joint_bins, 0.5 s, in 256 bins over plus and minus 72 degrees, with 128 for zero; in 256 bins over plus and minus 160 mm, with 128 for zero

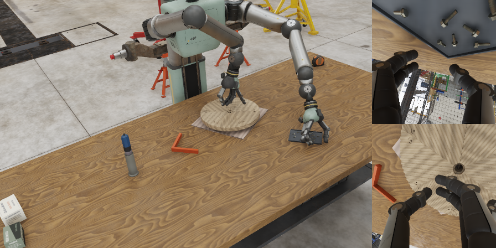R joints 113 -7 -123 109 -67 17 110, 390 -33 876, -1 -31 -95, 1 95 -31, 6, tips 0 -13 145, 23 11 147, 0 11 146, -23 101 131. L joints 80 28 -115 59 -17 -5 31, 810 192 794, 65 -24 -72, 15 97 -19, 55, tips 0 37 145, 23 -36 147, 0 -36 147, -23 -101 131. Torso joints 716. Base. Camera 1795 -854 1801, -78 33 -53, 45 89 -11

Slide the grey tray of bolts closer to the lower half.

128 128 128 128 128 128 128 11 128 128 128 128 128 128 128 128 128 128 128 128 126 127 128 125 129 129 127 113 128 128 127 128 128 128 128 128 128 128 128 128 128 128 128 128
